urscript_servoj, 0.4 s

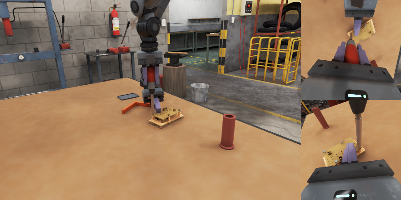R joints 24 27 -91 62 9 29 -147, 369 -8 55, 29 89 -35, 95 -31 1, 0. L joints 76 5 -115 84 -63 -10 -129, 400 -2 187, -2 0 -100, -88 47 1, 34. Torso joints 616. Base. Camera 819 714 400, -47 -82 -33, -86 51 -4
servoj([0.4258, 0.4746, -1.5876, 1.0821, 0.1530, 0.4986, -2.5583]) # right
rq_move(255) # right
servoj([1.3267, 0.0886, -2.0024, 1.4699, -1.0977, -0.1808, -2.2485]) # left
rq_move(162) # left
set_torso([0.616])
set_base([0.000, 0.000, 0.0000])

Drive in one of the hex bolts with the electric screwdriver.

servoj([0.4252, 0.4778, -1.5936, 1.0862, 0.1447, 0.4790, -2.5590]) # right
servoj([1.3161, 0.0867, -2.0145, 1.4681, -1.0866, -0.2022, -2.2455]) # left
rq_move(254) # left
set_torso([0.615])
